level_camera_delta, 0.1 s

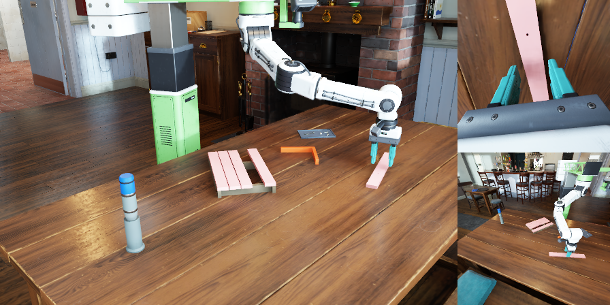R 511 587 1385, 0 100 1, -88 -1 48, 47. Base. Camera 625, -1 36 93, 100 3 0

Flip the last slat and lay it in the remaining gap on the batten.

R501513503500500500500 B500500500
